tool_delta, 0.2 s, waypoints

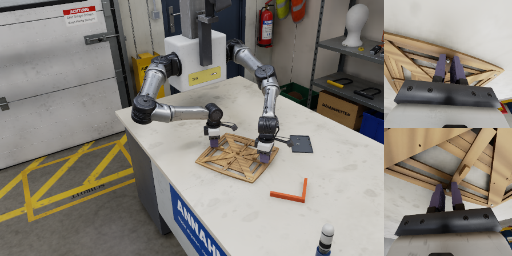R 56 867 1315, 0 100 0, 2 0 -100, 17. L 276 862 1162, 0 100 1, -44 0 -90, 14. Base. Camera 896, -3 51 86, 100 6 0

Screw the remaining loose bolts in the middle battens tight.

R500500502500500501489 L500500502500501422500 B500500500
